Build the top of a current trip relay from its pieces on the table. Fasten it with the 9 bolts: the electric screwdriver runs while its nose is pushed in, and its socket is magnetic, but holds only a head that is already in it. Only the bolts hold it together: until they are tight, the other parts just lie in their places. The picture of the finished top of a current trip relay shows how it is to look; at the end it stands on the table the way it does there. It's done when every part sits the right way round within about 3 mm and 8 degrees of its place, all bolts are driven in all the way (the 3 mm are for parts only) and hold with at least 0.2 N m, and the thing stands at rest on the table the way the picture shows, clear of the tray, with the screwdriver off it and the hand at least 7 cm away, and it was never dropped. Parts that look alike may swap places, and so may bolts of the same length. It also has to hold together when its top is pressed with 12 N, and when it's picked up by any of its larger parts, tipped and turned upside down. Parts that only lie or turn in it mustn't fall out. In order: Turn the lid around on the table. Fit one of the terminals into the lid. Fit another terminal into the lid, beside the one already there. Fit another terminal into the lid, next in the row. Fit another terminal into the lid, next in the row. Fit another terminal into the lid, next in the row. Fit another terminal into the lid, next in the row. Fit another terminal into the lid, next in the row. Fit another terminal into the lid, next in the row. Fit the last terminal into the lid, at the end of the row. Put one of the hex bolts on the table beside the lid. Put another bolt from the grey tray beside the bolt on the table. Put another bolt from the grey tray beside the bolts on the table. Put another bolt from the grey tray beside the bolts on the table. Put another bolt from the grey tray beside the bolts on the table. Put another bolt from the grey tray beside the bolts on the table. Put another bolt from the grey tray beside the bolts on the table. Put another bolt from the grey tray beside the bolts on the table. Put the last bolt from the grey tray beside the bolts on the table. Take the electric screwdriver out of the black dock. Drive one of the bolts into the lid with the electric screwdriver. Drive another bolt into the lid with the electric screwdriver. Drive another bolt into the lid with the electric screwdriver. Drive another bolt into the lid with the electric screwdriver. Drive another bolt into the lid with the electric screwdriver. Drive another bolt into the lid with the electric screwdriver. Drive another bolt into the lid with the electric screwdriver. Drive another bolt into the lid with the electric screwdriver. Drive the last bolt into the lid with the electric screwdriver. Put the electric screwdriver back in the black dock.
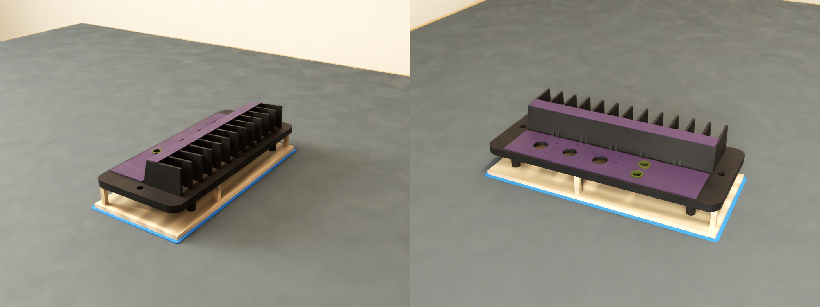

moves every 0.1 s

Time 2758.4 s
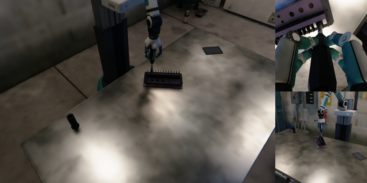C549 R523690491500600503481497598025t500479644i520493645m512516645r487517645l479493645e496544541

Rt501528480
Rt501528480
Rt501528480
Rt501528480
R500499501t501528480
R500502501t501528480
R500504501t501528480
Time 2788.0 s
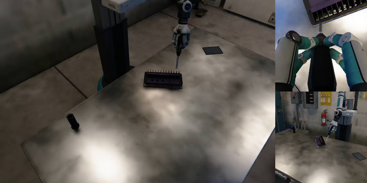C549 R570687511496592462480537591027t500479644i520494644m512517644r487518644l480493644e522545565

R499493502t498528480
R499489504t498528480
R499485506t498528480
R499483507t498528480
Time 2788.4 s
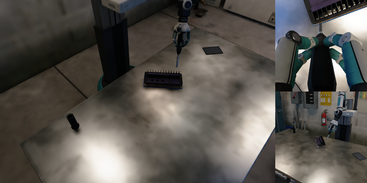C549 R570683513496592462480537591027t500479644i520494644m512517644r487518645l480493644e521542567

R499485506t498528480
R499490504t498528480
R499494502t498528480
Rt498528480
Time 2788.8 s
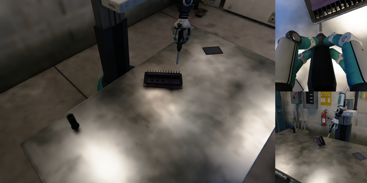C549 R570679515496592462480537591027t500479644i520494644m512517644r487518645l480493644e519540569

Rt498528480
Rt498528480
Rt498528480
Rt498528480 B500495500
Rt498528480 B500483500
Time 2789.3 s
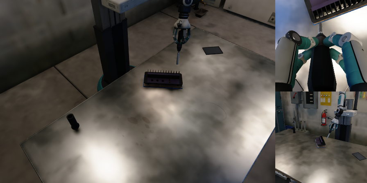C549 R570679514496592462480537591027t500479644i520494644m512517644r487518645l480493644e518540568

Rt498528480 B500469500
Rt498528480 B500456500
Rt498528480 B500447500
Rt498528480 B500440500
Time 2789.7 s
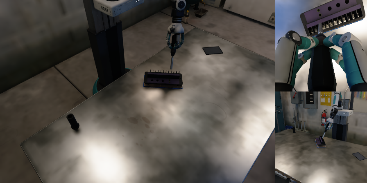C549 R558679502496592462480537591027t500479644i520494644m512517644r487518645l480493644e506540555

Rt498528480 B499438500
Rt498528480 B499439501
Rt498528480 B500443501
Rt498528480m483469474r520464464 B500451500
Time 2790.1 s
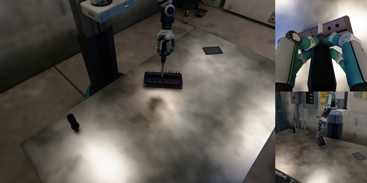C549 R539679481496592462480537591027t500479644i520494644m512517644r487518644l480493644e489540537

Rt498528480 B500462500
Rt498528480 B500475500
Rt498528480r520464465 B500488500
Rt498528480
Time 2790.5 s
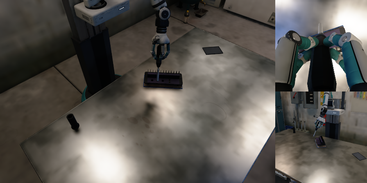C549 R532679474496592462480537591027t500479644i520494644m512517644r487518644l480493644e481540528

Rt498528480
Rt498528480
Rt498528480
Rt498528480
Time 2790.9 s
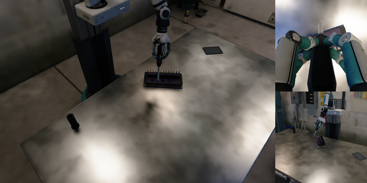C549 R533679475496592462480537591027t500479644i520494644m512517644r487518644l480493644e481540529

Rt498528480
Rt498528480
Rt498528480
Rt498528480
Rt498528480
Rt498528480
R496498499t498528480
R491497495501501500500t498528480
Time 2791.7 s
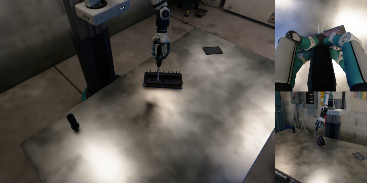C549 R533679475496592462480537591027t500479644i520494644m512517644r487518644l480493644e481540528

R483496489501502499500t498528480
R473494483502504498500t498528480
R465492477503505498500t498528480
R458492472504506499500t498528480
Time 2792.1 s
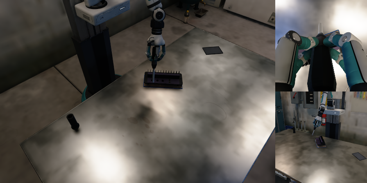C549 R523678468496594465485534593027t500479644i520494644m512517644r487518644l480493644e475537525

R455493469504507498500t498528480
R452493469503507498500t498528480
R452492469503507498500t498528480
R453492468504507499500t498528480
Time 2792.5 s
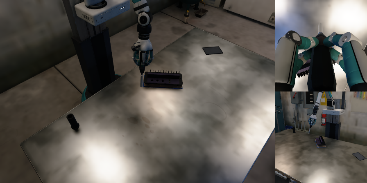C549 R504675454495596471495529596027t500479644i520494644m512517644r487518644l480493644e465535518

R453494468504507499500t498528480
R455494469503507498500t498528480
R455493471503507498500t498528480
R454492472503507499500t498528480
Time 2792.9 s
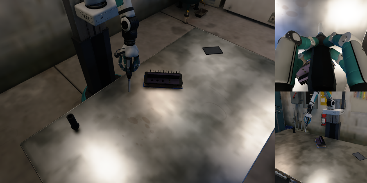C549 R485674441495597477506523597027t500479644i520494644m512517644r487518644l480493644e455534512

R453493471504507499500t498528480
R453493470504507498500t498528480
R453492470503507498500t498528480
R453491472503507499500t498528480
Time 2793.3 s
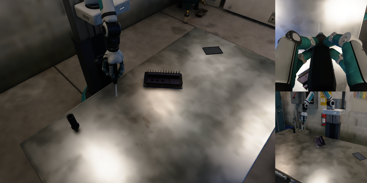C549 R465671428496599484517517597027t500479644i520494644m512517644r487518644l480493644e446536506

R453491472504507499500t498528480
R453493471504507499500t498528480
R453493469503506498500t498528480
R452494470503506498500t498528480
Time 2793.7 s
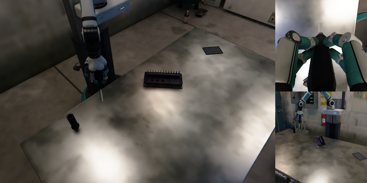C549 R446669415497599490526510596027t500479644i520494644m512517644r487518644l480493644e437540498

R451494471503507499500t498528480
R452493472503507499500t498528480
R453493472503507499500t498528480
R453493472503507498500t498528480
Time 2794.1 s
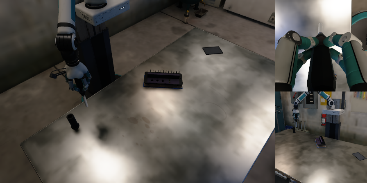C549 R425667401498600496536505593027t500479644i520494644m512517644r487518644l480493644e428548490

R454494472503507498500t498528480
R458495474503506499500t498528480m484469475
R465496479503505499500t498528480
R476496485t498528480
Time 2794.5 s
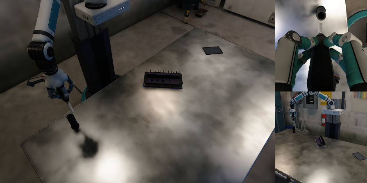C549 R408666390501600501544498590027t500479644i520494644m512517644r487518644l480493644e420561481

R486496491500502500500t498528480
Rt498528480
R499497500t498528480
Rt498528480
